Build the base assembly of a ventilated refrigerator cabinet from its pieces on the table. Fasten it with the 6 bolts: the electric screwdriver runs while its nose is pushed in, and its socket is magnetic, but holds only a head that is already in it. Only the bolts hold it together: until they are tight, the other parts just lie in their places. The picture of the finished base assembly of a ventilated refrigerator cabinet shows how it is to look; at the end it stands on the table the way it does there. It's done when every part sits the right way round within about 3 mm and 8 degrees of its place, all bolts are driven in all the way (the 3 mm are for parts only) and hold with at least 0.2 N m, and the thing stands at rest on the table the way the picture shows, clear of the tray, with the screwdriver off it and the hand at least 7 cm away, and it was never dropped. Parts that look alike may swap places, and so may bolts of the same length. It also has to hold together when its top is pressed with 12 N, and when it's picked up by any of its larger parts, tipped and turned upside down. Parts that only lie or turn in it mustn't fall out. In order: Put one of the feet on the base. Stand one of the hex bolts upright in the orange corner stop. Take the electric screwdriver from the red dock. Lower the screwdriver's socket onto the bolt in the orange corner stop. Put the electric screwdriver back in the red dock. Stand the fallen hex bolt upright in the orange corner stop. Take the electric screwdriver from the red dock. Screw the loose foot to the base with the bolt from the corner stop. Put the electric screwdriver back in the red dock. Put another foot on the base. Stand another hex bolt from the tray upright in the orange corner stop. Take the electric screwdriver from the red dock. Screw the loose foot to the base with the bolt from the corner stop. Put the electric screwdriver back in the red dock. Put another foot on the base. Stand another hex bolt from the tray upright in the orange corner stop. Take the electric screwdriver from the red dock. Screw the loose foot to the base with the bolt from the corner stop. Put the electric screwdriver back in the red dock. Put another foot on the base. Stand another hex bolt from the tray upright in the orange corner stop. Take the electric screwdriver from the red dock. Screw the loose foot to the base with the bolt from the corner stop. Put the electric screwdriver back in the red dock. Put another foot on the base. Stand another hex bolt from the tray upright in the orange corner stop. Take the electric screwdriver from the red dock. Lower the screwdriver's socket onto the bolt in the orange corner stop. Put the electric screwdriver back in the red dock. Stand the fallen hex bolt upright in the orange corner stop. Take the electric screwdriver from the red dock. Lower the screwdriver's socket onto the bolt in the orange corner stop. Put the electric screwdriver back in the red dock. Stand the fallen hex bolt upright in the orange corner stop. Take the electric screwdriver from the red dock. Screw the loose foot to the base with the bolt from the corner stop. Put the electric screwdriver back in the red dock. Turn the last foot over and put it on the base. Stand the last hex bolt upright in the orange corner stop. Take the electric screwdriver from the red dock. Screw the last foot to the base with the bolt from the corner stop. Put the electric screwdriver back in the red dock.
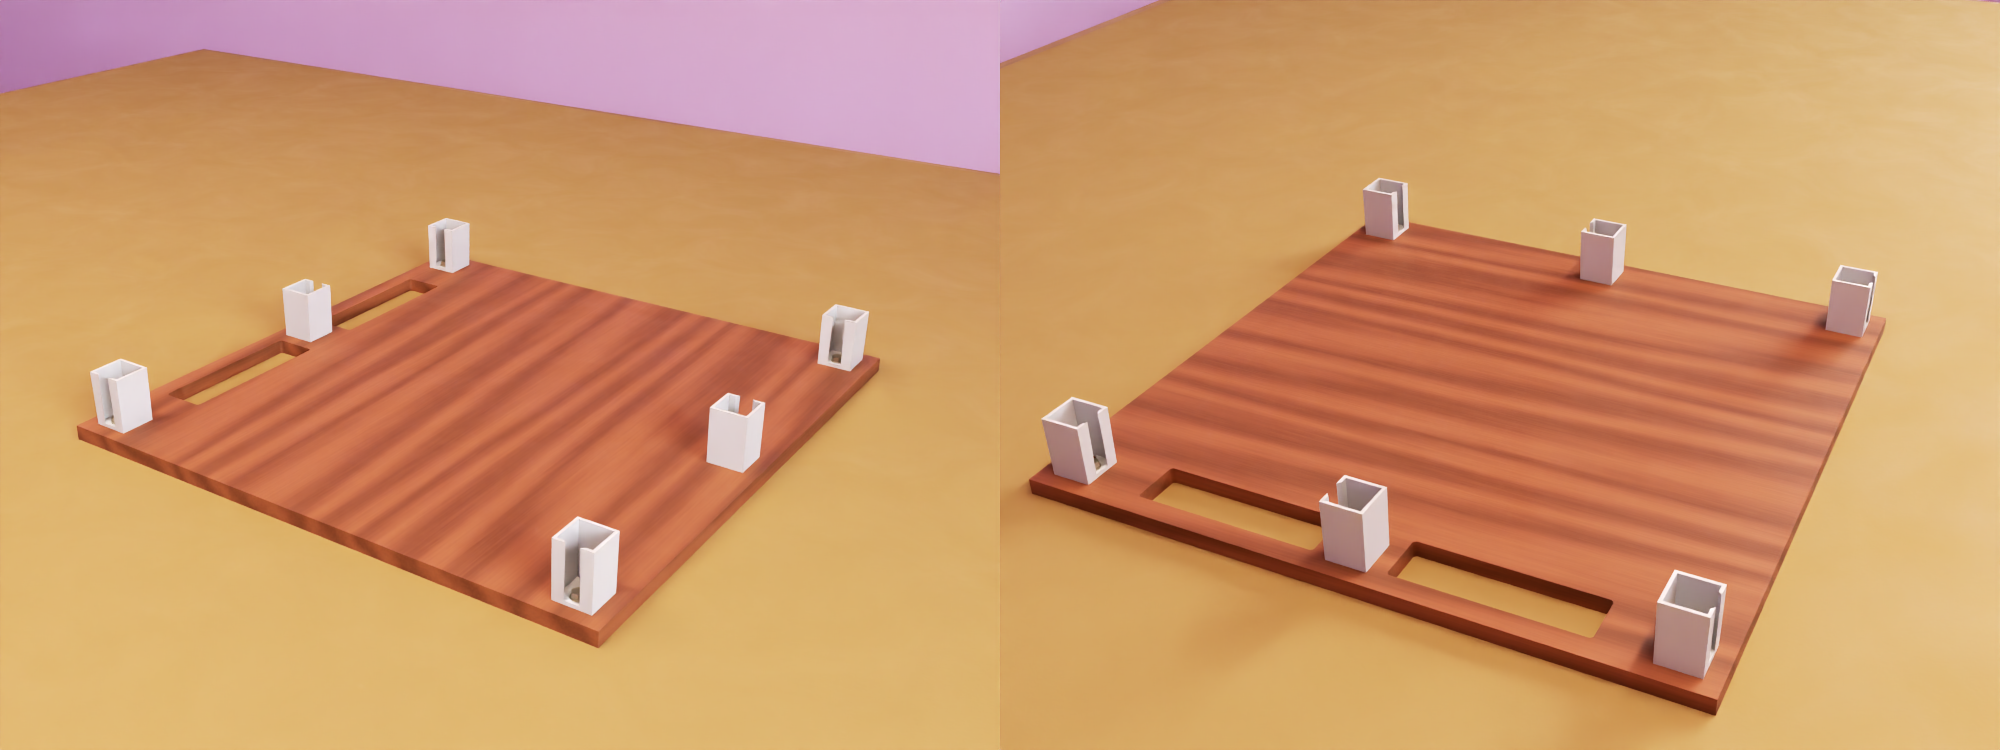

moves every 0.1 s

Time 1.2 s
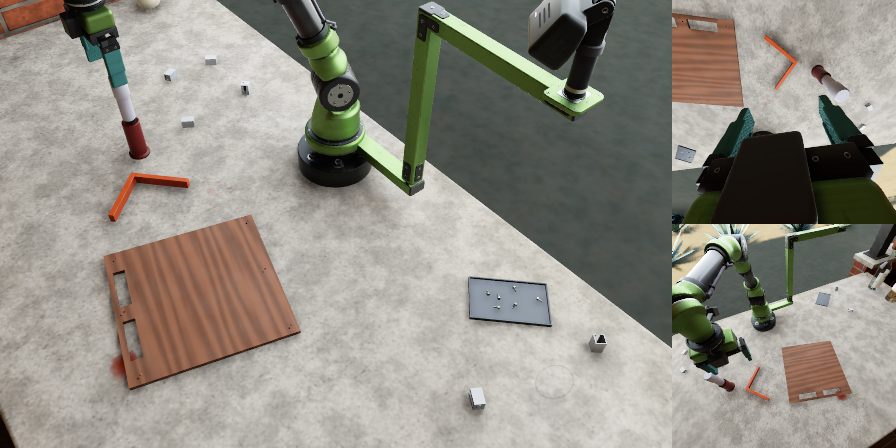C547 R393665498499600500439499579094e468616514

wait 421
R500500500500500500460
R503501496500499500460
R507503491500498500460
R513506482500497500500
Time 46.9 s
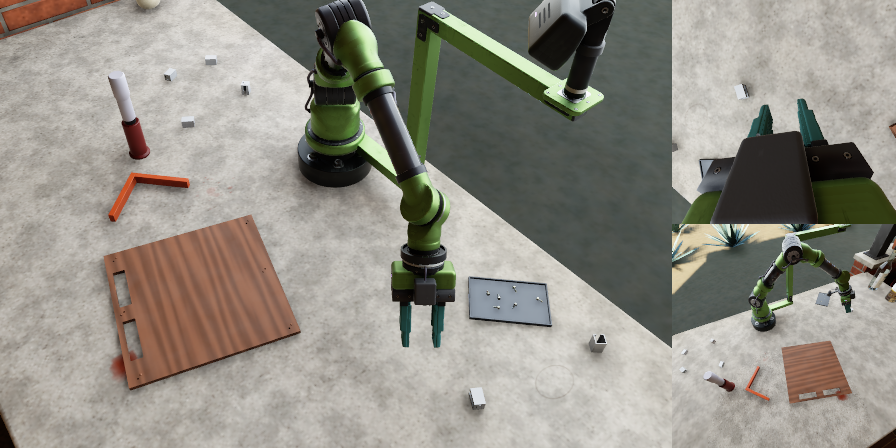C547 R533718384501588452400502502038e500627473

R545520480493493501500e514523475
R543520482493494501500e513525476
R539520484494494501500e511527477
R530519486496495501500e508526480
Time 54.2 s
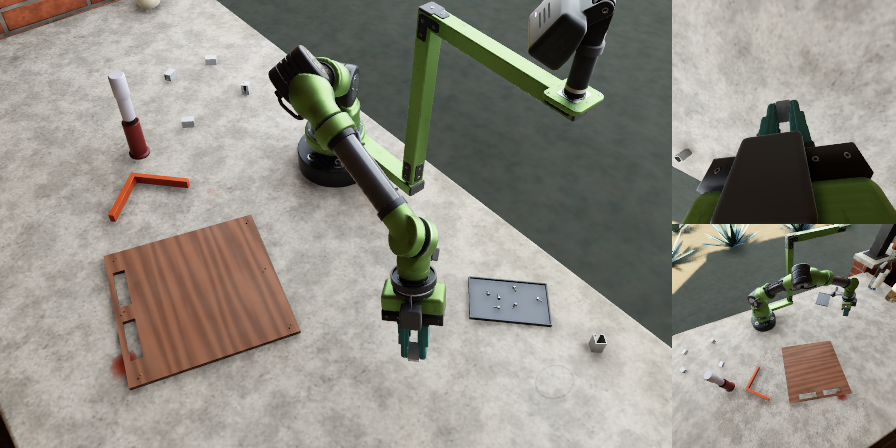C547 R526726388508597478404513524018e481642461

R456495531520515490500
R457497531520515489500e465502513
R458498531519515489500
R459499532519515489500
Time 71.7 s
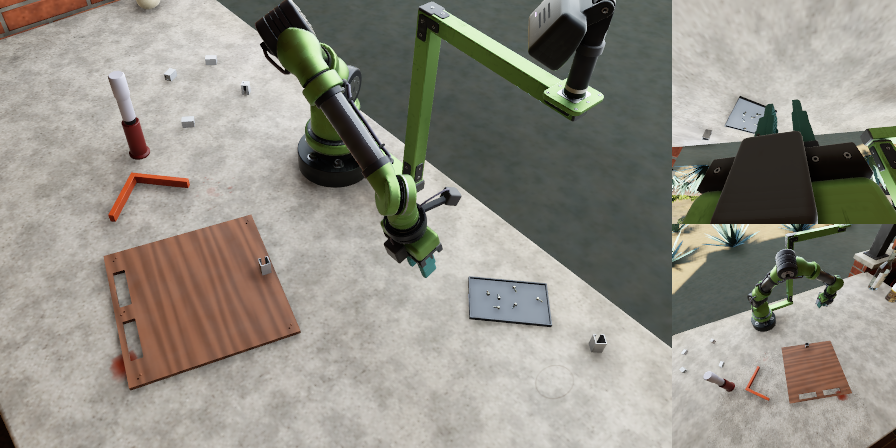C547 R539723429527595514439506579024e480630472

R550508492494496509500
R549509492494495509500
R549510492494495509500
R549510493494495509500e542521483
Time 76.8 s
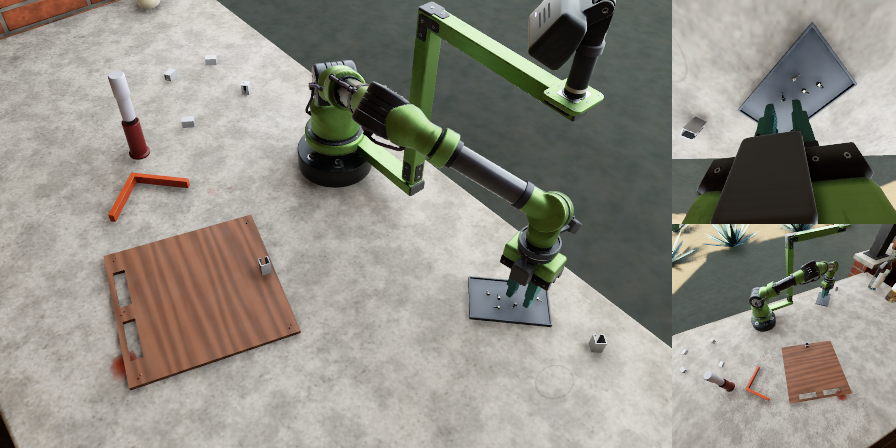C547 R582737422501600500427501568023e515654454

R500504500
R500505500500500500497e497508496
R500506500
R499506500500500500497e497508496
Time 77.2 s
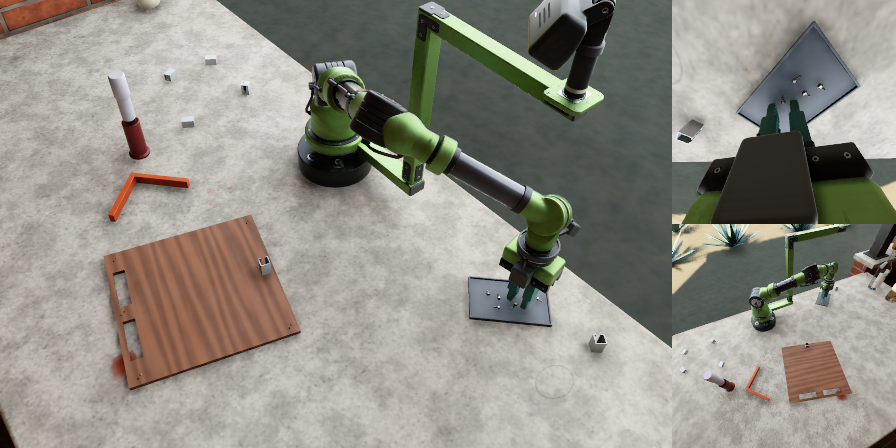C547 R582739422501600500427501568015e514657452

R499505500
R500505500500500500497e497507496
R501503500
R500502500e497506497
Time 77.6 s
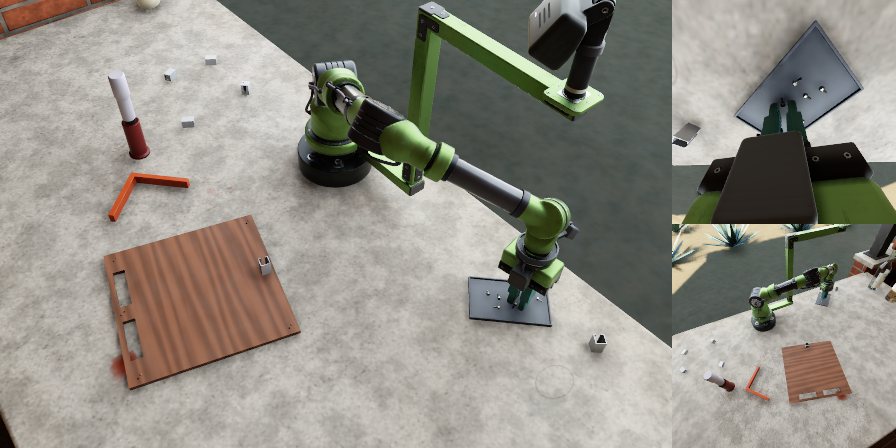C547 R582741422501600500427501568012e513660451

hold
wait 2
R500501500500500500503
R500501500500500500503
R500501500500500500497
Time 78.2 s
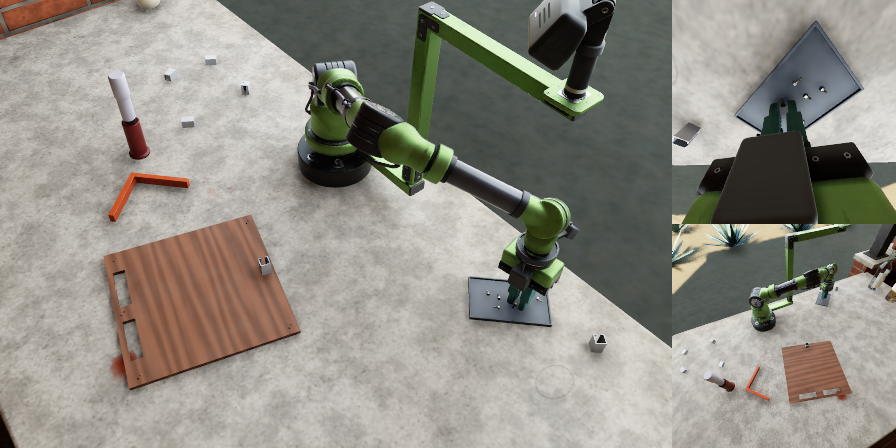C547 R582741422501600499427501568015e513661450

hold
R500501500500500500497
R500501500500500500497
hold
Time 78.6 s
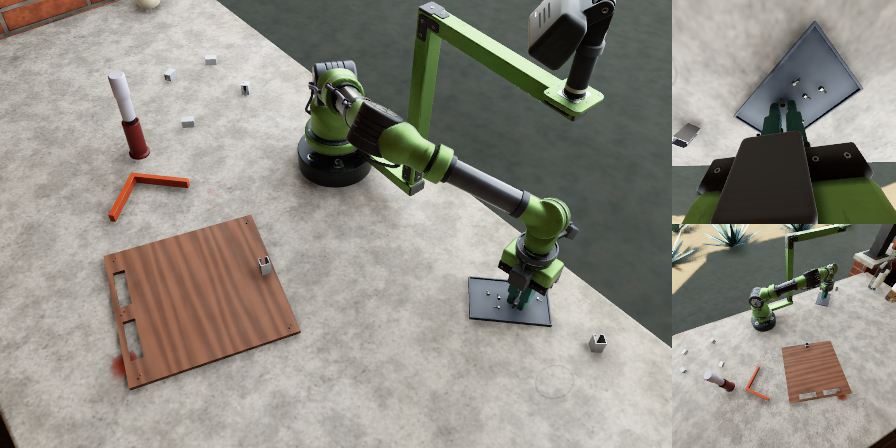C547 R582741422500600500427500569011e513661450

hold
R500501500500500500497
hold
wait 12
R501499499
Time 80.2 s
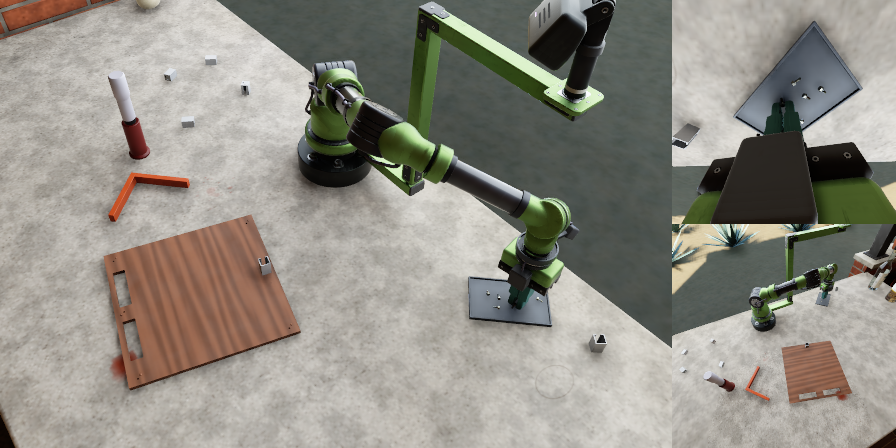C547 R582741422500600500427500569006e513661450

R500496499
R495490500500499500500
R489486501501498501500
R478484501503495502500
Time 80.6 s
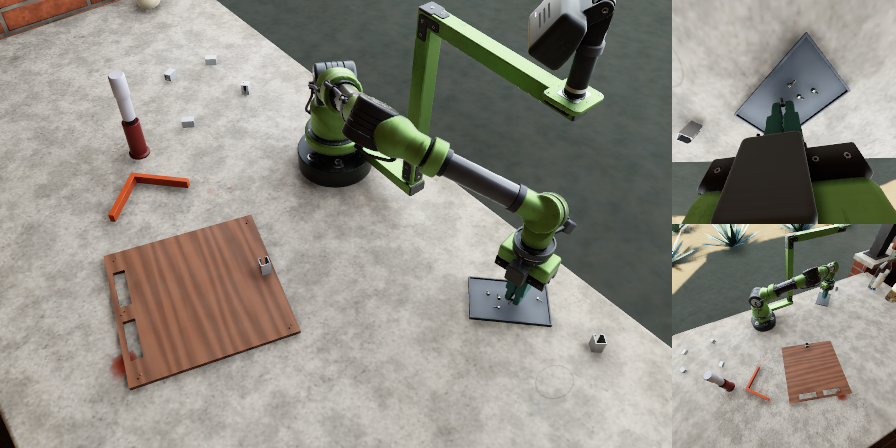C547 R578737422499600501426499567006e511658451

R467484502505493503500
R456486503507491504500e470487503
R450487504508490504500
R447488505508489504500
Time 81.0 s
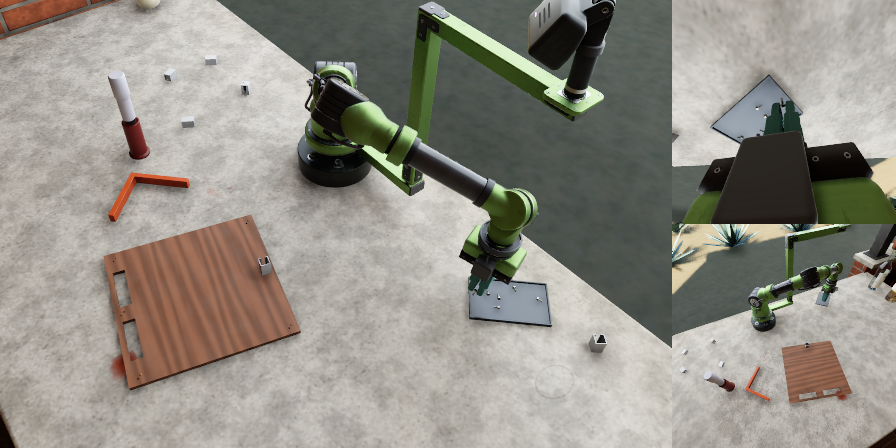C547 R559730423493599510417489555007e499652452

R446490507508489505500
R445491508509489505500e471488509
R445491508509489504500
R446491510509489504500
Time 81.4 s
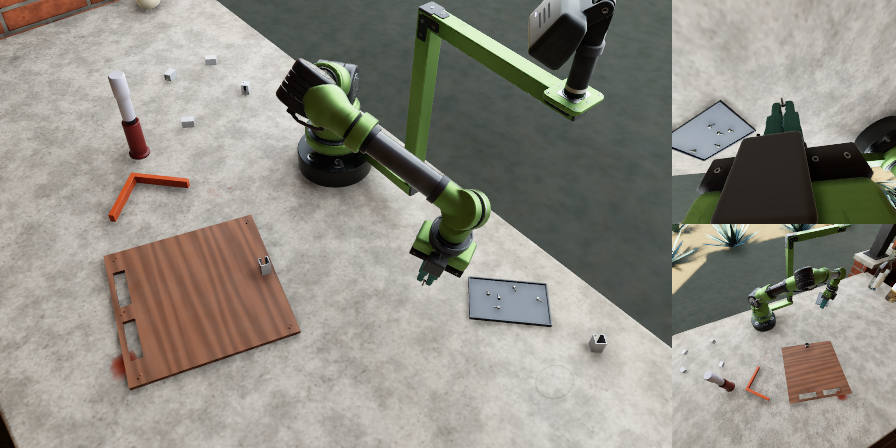C547 R535726427485597520410478539006e485646457

R447492511509489504500
R447493512510490504500e478489514
R446493513510490504500
R446494514510489504500
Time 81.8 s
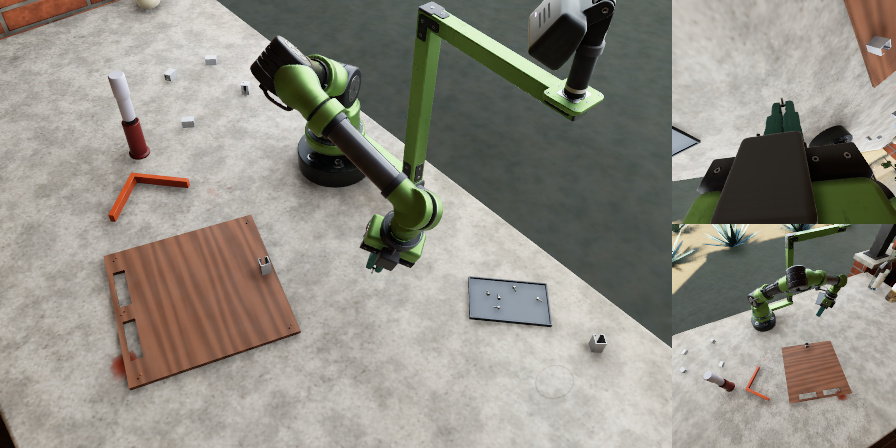C547 R512723432475592530407469520006e476640464

R446494514510489504500e483490516
R446495515510490504500
R446496517510491503500
R447497518510490503500
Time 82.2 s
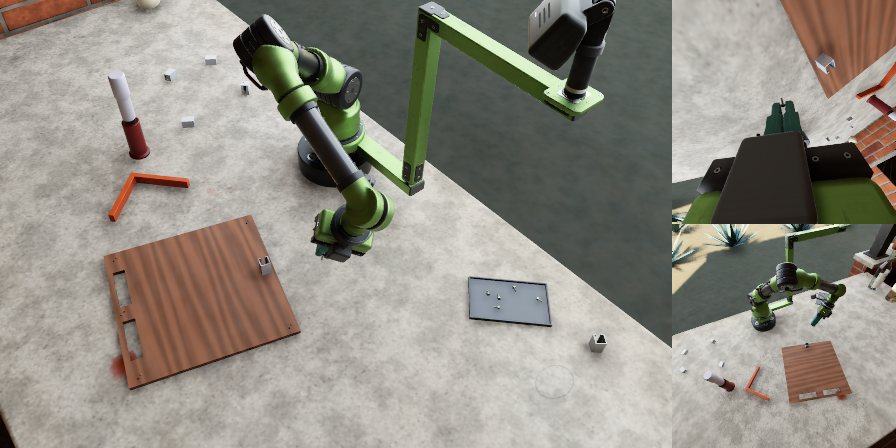C547 R488722439466586539407463501006e469635471

R447498519510490503500e489492516
R448498520511491503500
R449498521511491503500
R450499522511491503500e492495513
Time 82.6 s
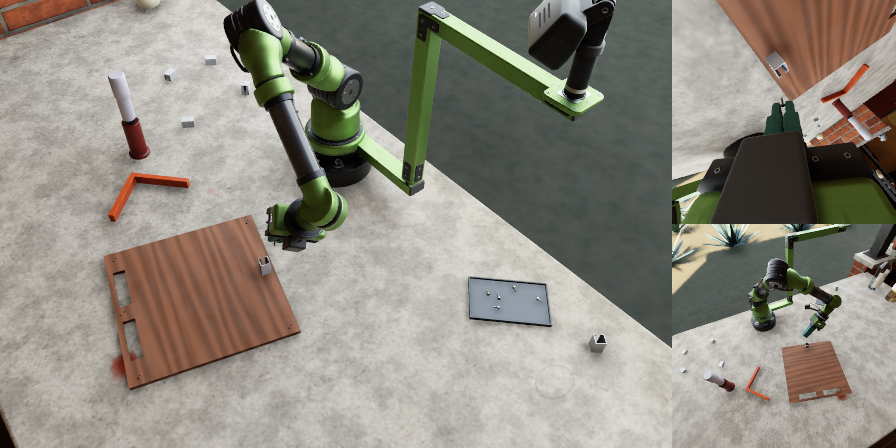C547 R466721448457577546410460482006e464632478

R451499524512491502500
R451500525512491502500
R451501526512492502500
R453502527512492502500e491500509
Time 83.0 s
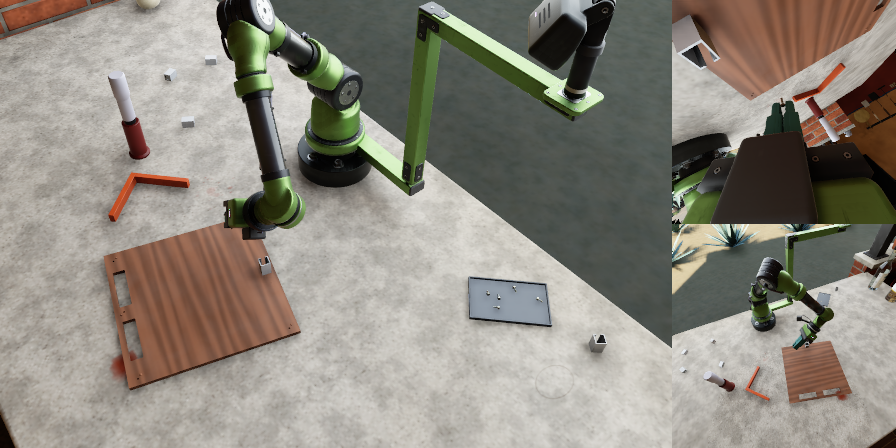C547 R444721459449567554414463464006e461630484

R453502528512492502500
R453502529513492502500
R454502531513493501500
R456503532514494501500e489504506
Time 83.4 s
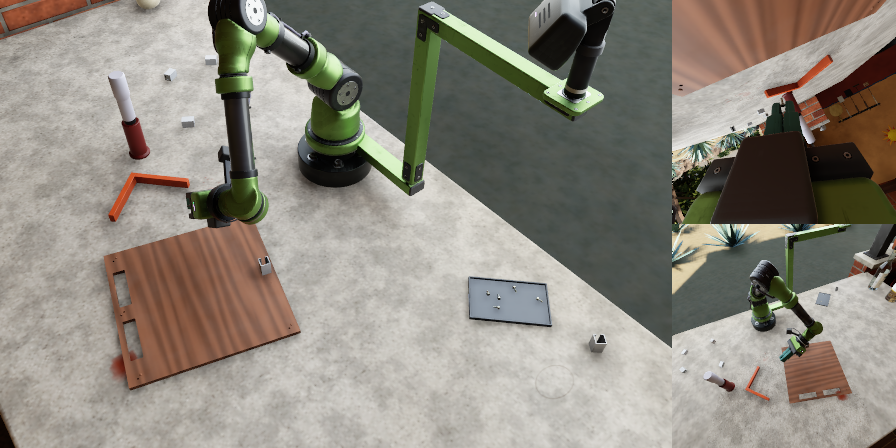C547 R423722473441555559420470448006e457630487

R456503532514494501500
R457503533514494501500
R458503534514494500500
R459504534515495500500e485510504
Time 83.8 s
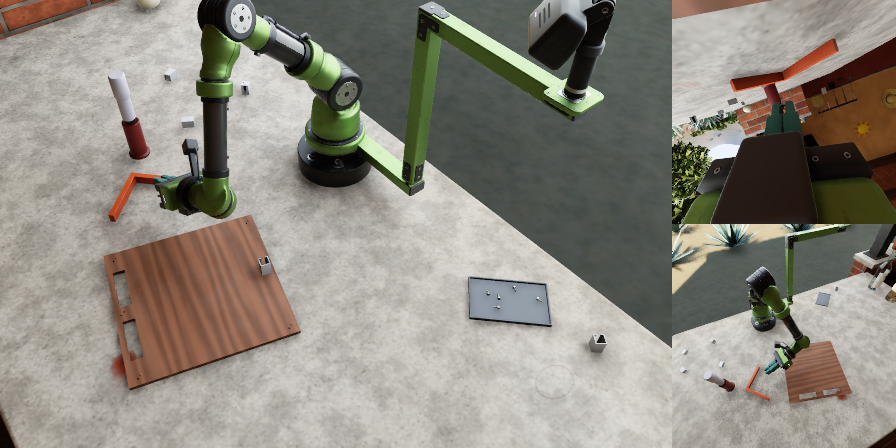C547 R405723487435541565425483436006e452633489

R460505534515495500500
R463506533514496500500
R466508530513496500500
R474511523510497500500
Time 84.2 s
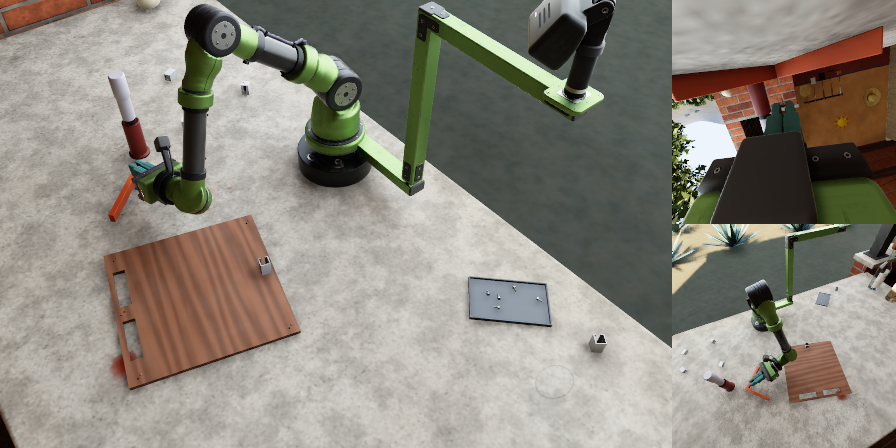C547 R389727501432527568429497430006e445639489

R483512516507498501500e486516499
R491511508
R497509503501500500500
R500505500
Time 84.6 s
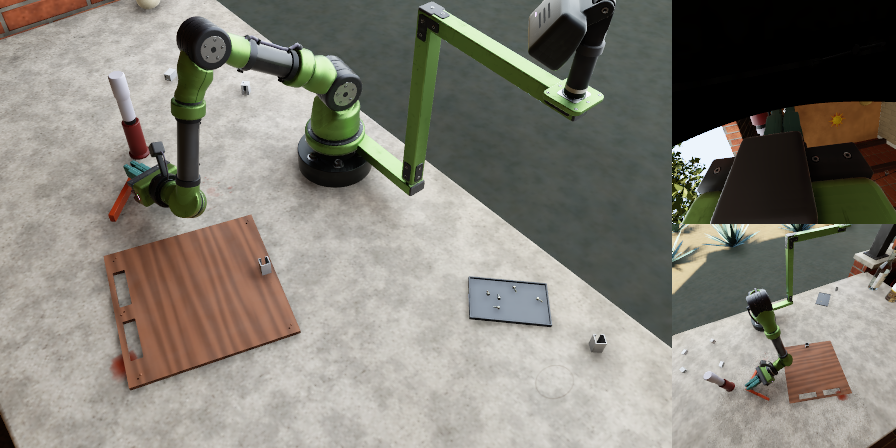C547 R386731505431524569430500429006e441644489

hold
R500501500
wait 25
R500501500
R500502501
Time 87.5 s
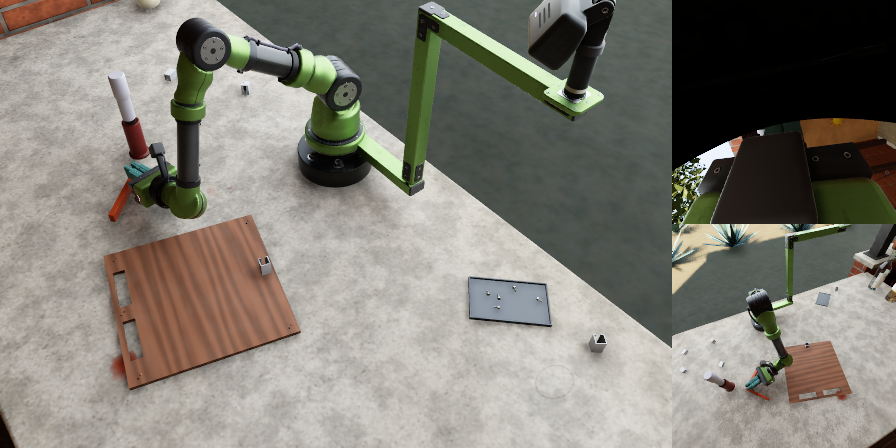C547 R386731504431524569430500429006e441645489

R500504502
R499505502
R499504502
R499502503
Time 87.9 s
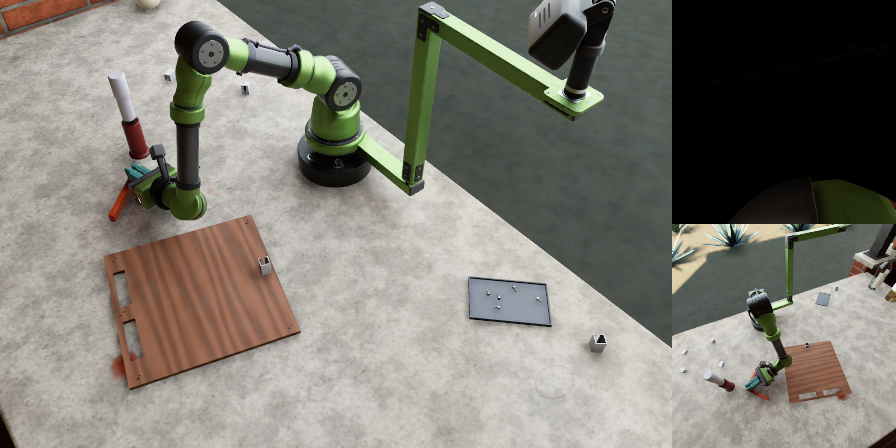C547 R385733505431524569430500429006e440646488

hold
R500501502
R499501502
R498500501
hold
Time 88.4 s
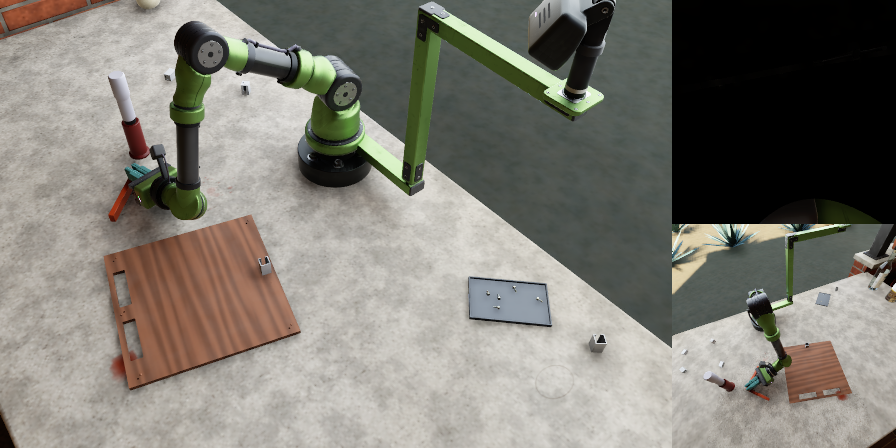C547 R385733506431524568430500429006e440646488

R498500501
hold
R499500501
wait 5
R499500501500500500514
hold
hold
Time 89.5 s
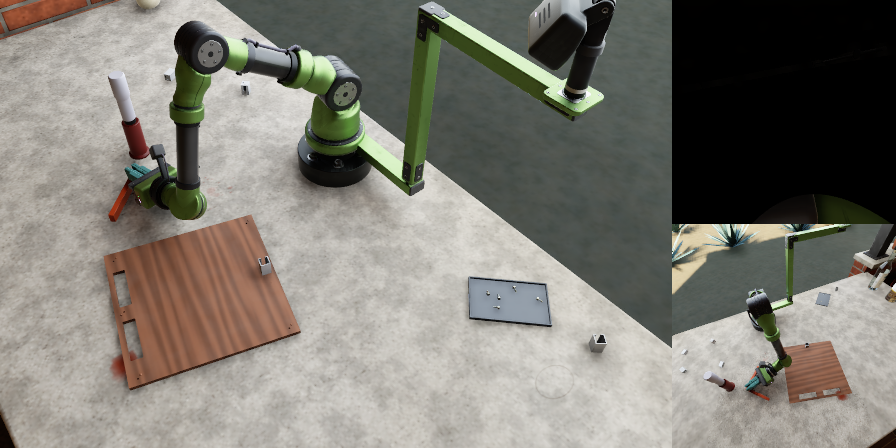C547 R385733506431524568430500429008e440646489

hold
hold
R500500500
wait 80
R501498499
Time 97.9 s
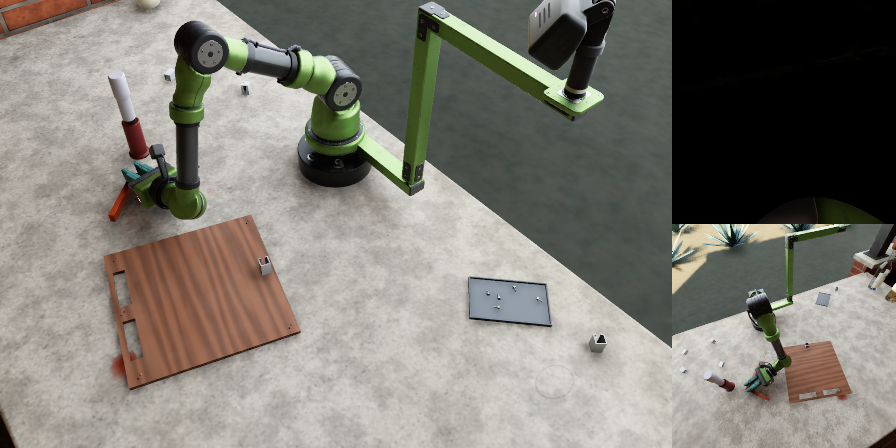C547 R385733506431524568430500429020e440646489

R502495498
R504490497499500500500
R507486500497501499540
R511483505494503497540
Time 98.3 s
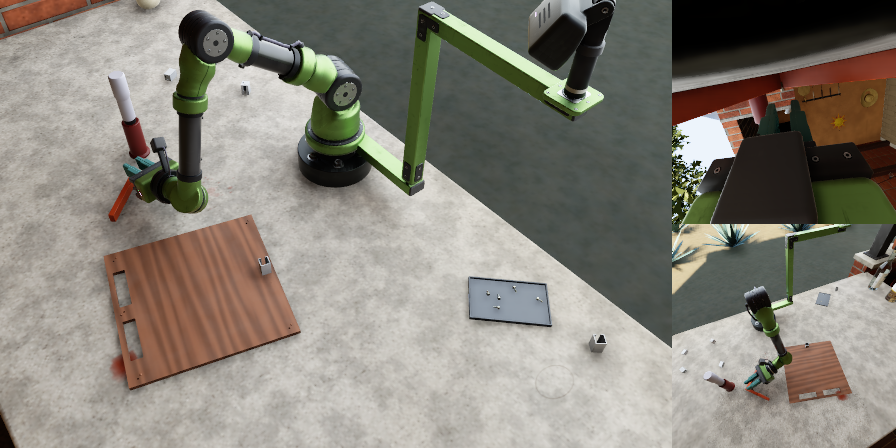C547 R388729506432527568429499430020e442642490

R516480512491505495540
R521480518486506493540
R524483524483509491532
R526485528481511490500
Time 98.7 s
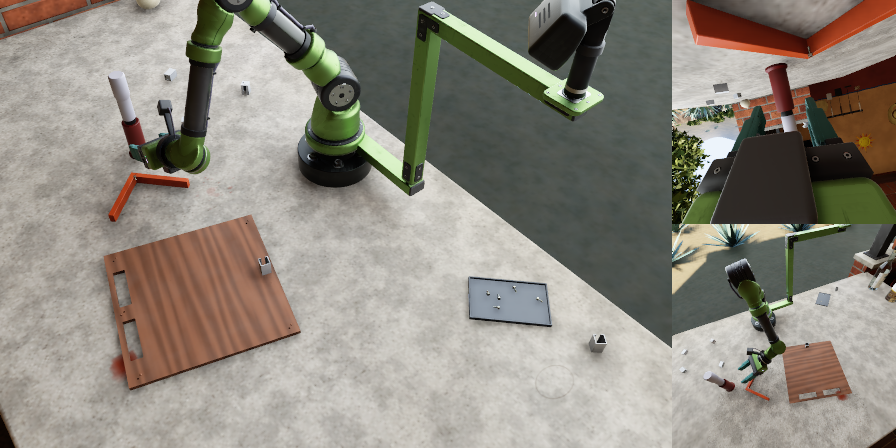C547 R397720514444549567421493439062e452627504

R526487529479511490500
R523488528479512490500
R520489526479512491500
R517490524479512492500
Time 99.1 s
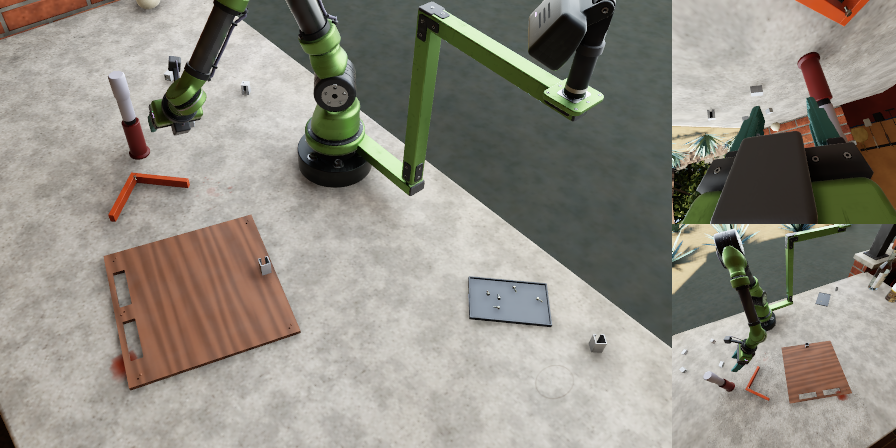C547 R407715526463575555411488456062e471615519

R513491523479512492500
R507491520479512492500
R503490517478512493500
R499490514477512494500
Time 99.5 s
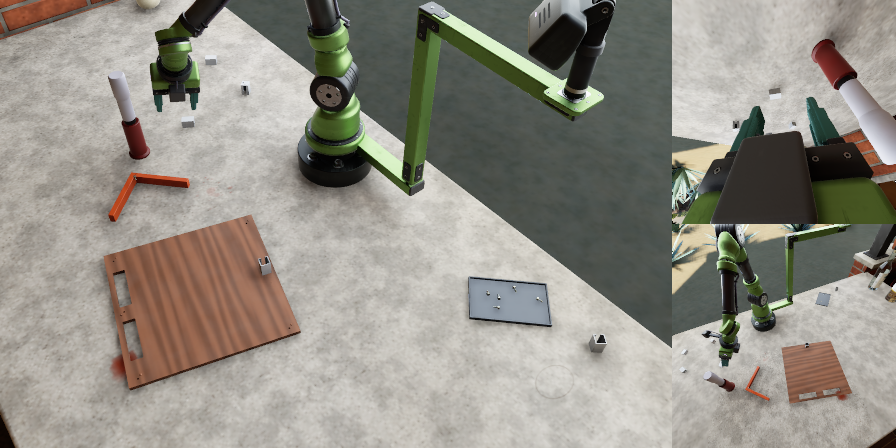C547 R409711535480593532403488477062e482611523

R494489512477511495500e499500505
R490489510477510496500
R486489507477510497500e485504508
R482489507476510497500
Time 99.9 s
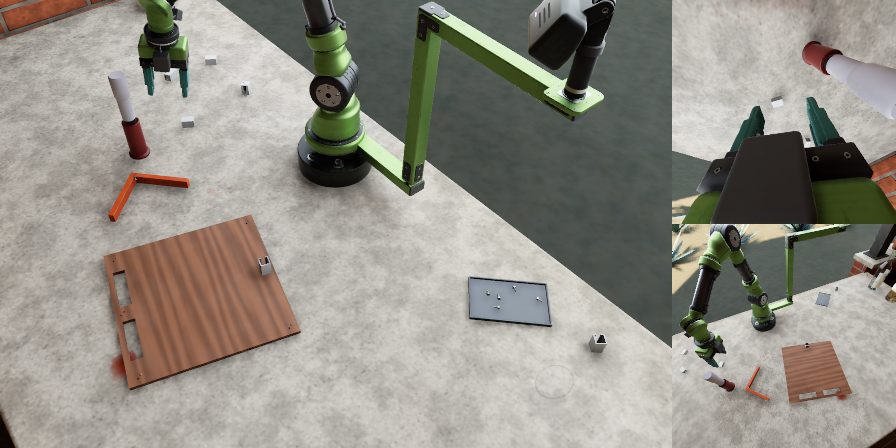C547 R404705539489599501401489497062e479612526

R479489504476508498500e475508510
R477489505476508499500e471510509
R475489502476508499500
R474490501476508499500e468515512
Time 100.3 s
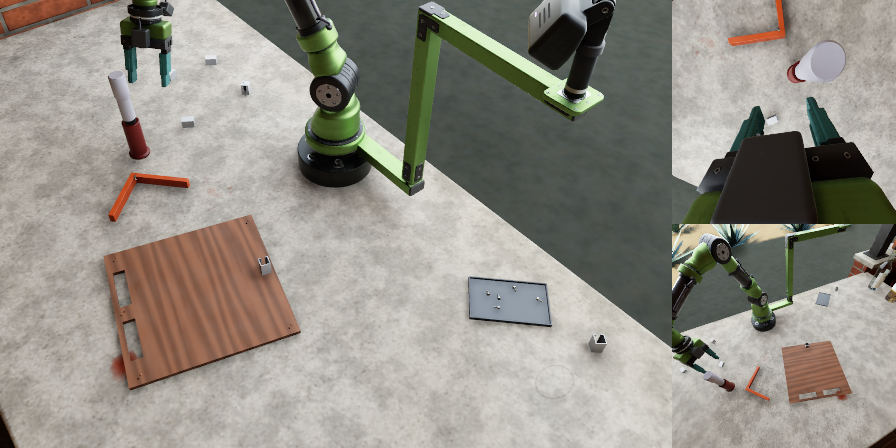C547 R394701541490594467401494513062e467616531

R475492499478507499500e469516509
R478496494483505500500
R483499490487504500500
R488502487492502500500
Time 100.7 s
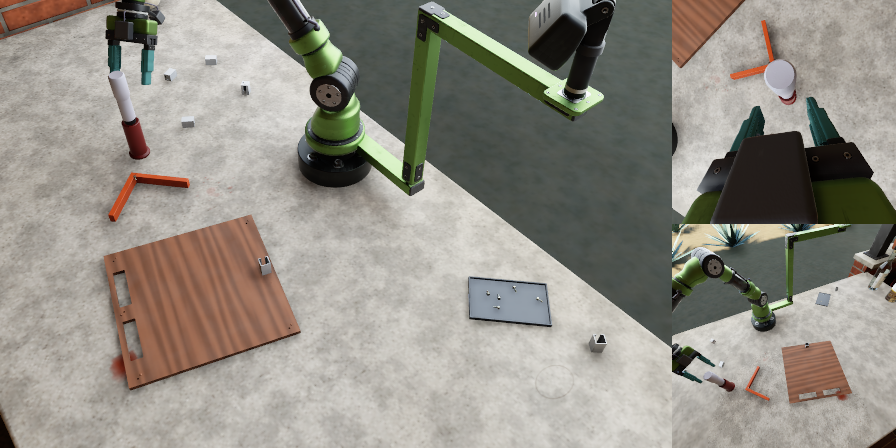C547 R385699538487583446402499521062e457623535

R493504487496501500500
R496504489
R498503493
hold
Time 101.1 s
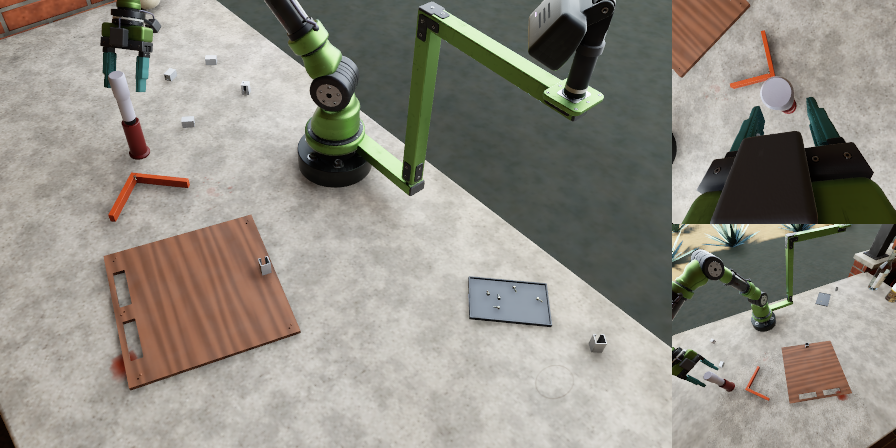C547 R383701534487582444402499522062e455623535

hold
hold
hold
R500500500
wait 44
R499501497
R499503494
R498505489
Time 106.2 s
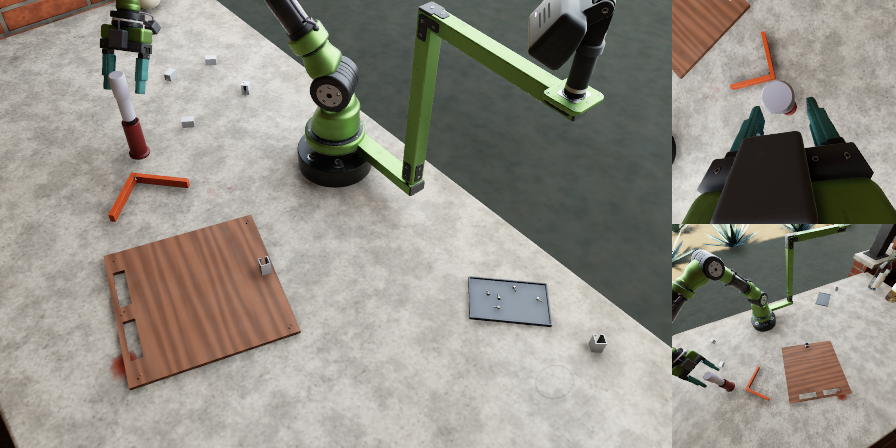C547 R383701533487582444402499522062e455623534

R496506485e497500492
R496506484
R497506486
R498504489
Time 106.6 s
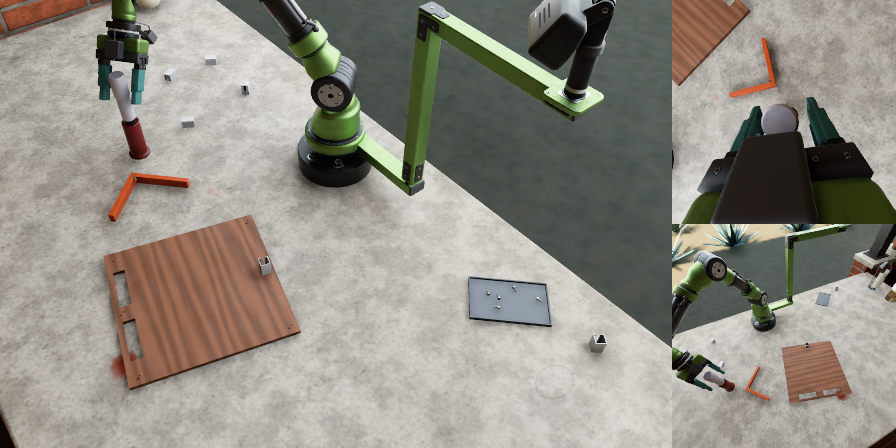C547 R382704527487582444402499522062e454624531

R499502493
R499501496
hold
hold
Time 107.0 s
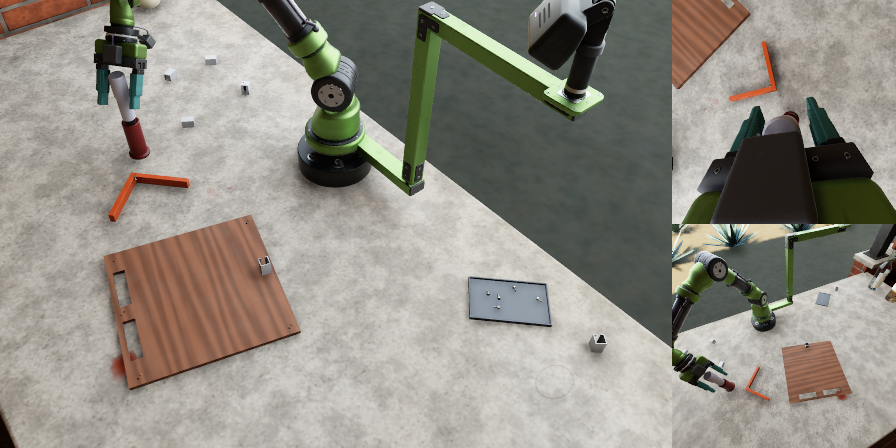C547 R381704525487582444402499522062e454624530

R500500501500500500460
R500500501500500500460
R500500500500500500460
hold
R500500500500500500460
R500500500500500500460
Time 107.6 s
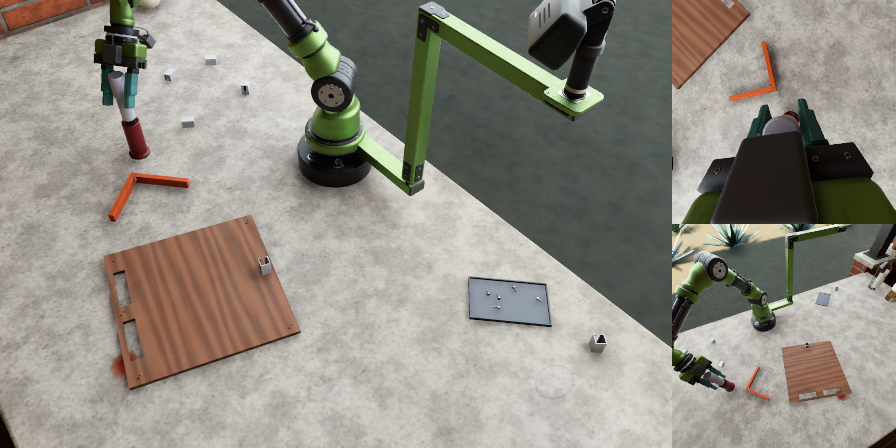C547 R381704525487582444402499522039e454624531

R500500500500500500490
R500500500500500500490
R500500500500500500490
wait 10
R500499500
R500497500
R501491500
R500484500
R500477500
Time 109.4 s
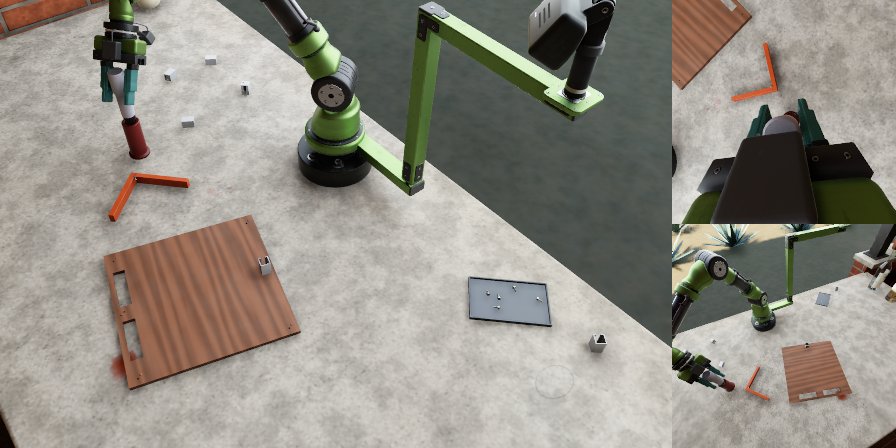C547 R381701524487582444402500522039e455623530

R500472500
R499468500
R499465500
R501464497500499500500
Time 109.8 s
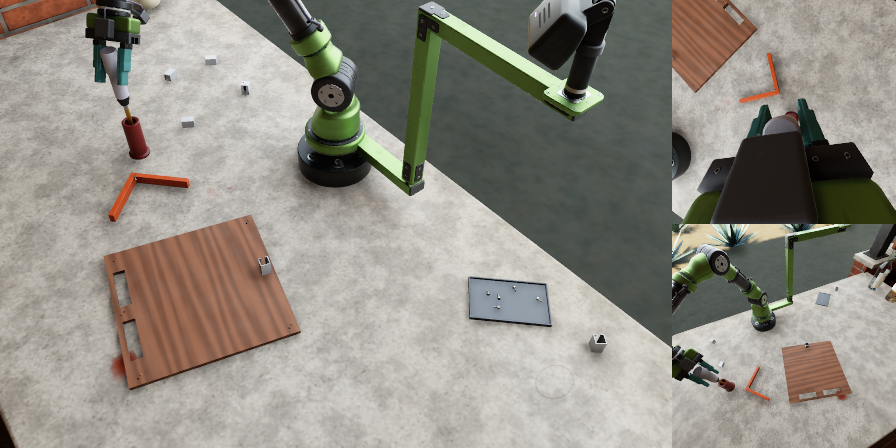C547 R381688524487582444402500522039e459620530

R502466490499498499500
R502473482499496499500
R504484473499494499500
R506499467500493499500
